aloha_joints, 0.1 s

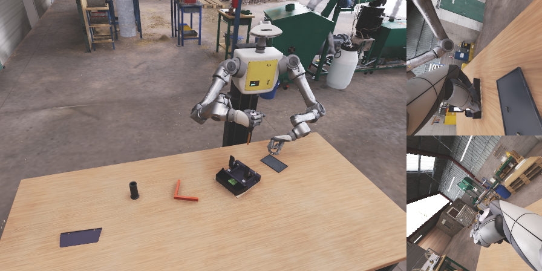R joints 34 44 7 101 100 -56 56, 698 -266 1225, -2 100 0, 100 2 3, 0, tips 22 62 116, 21 39 76, 6 37 75, -10 34 69. L joints 39 25 -47 102 80 -53 -84, 581 -87 850, 42 -50 -76, 61 77 -17, 0, tips 19 -46 123, 20 -57 124, 7 -48 69, -11 -46 61. Torso joints 732. Base. Camera 1684 -879 1892, -78 24 -58, 27 96 4
[0.685, 0.445, -0.820, 1.782, 1.394, -0.933, -1.459, 0.00, 0.019, -0.046, 0.123, 0.020, -0.057, 0.124, 0.007, -0.048, 0.069, -0.011, -0.046, 0.061, 0.599, 0.764, 0.124, 1.758, 1.745, -0.969, 0.974, 0.00, 0.022, 0.062, 0.116, 0.021, 0.039, 0.076, 0.006, 0.037, 0.075, -0.010, 0.034, 0.069, 0.732, 0.000, 0.000, 0.000]

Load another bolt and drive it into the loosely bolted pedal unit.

[0.664, 0.444, -0.785, 1.768, 1.471, -0.890, -1.666, 0.00, 0.020, -0.052, 0.121, 0.020, -0.052, 0.120, 0.007, -0.048, 0.069, -0.011, -0.046, 0.061, 0.681, 0.720, 0.073, 1.711, 1.815, -1.044, 0.923, 0.00, 0.023, 0.069, 0.112, 0.022, 0.047, 0.061, 0.006, 0.046, 0.062, -0.010, 0.045, 0.059, 0.732, 0.000, 0.000, 0.000]
